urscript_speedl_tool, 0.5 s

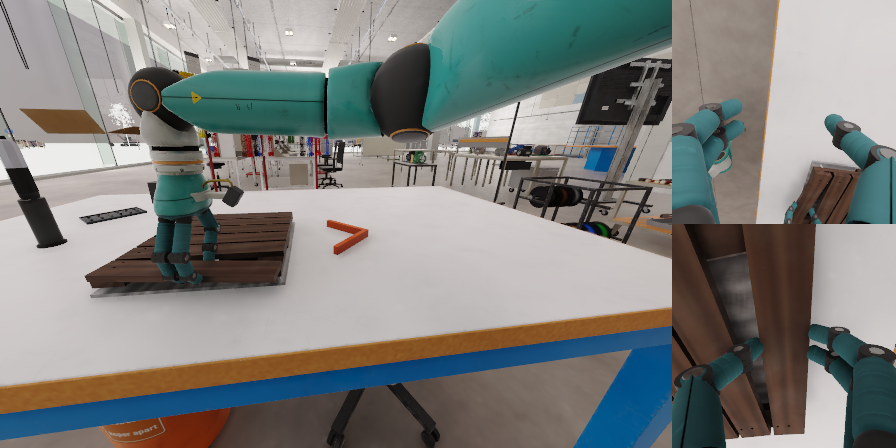R -220 185 317, -3 100 0, 0 0 -100, 40, tips 0 -28 144, 12 30 146, -12 29 146. L -576 62 152, 0 100 0, -23 0 97, 79, tips 0 49 145, 12 -48 147, -12 -48 146. Base. Head -30 20. Camera 231, 0 34 94, 100 0 0

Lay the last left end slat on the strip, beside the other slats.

speedl(in_tool([-0.004, 0.000, 0.001, 0.00, 0.00, 0.00]), a=5) # right
rq_move(204) # right
set_thumb([0.000, 0.000, 0.000]) # right
set_index([0.000, -0.002, 0.000]) # right
set_middle([0.000, 0.000, 0.000]) # right
speedl(in_tool([0.000, 0.000, 0.000, 0.00, 0.00, 0.00]), a=5) # left
rq_move(93) # left
set_thumb([0.000, 0.000, 0.000]) # left
set_index([0.000, 0.000, 0.000]) # left
set_middle([0.000, 0.000, 0.000]) # left
set_base([0.000, 0.000, 0.000])
set_head([0.00, 0.00])
